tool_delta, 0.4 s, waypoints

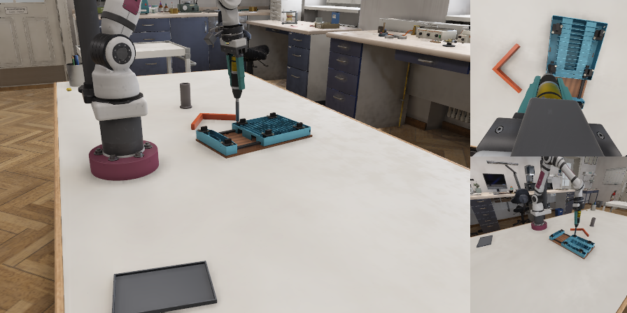R 6 270 1246, 10 99 7, 58 0 -82, 33. Camera 1186, 0 38 93, 100 0 0

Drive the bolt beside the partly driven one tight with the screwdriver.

R499501504500500500467
